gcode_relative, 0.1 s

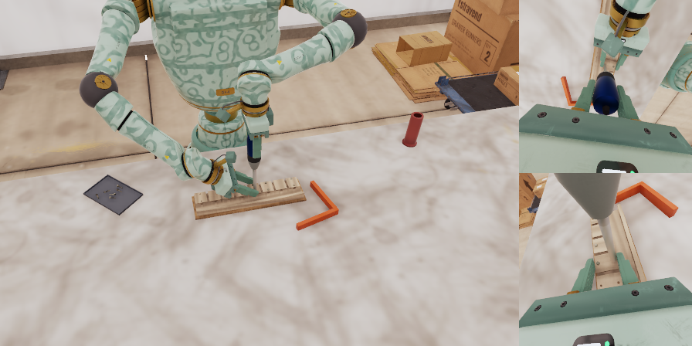R 472 17 792, -1 81 -59, 100 0 -1, 40. L 487 23 951, -1 0 -100, -100 -1 1, 37. Base. Camera 1365 -165 1711, -71 16 -69, 22 98 0

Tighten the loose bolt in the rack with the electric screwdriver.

T1 G91 G1 X0.0 Y0.0 Z0.0 A0.0 B0.0 C0.0 S0.8
T2 G91 G1 X0.0 Y0.0 Z0.0 A0.0 B0.0 C0.0 S27.0
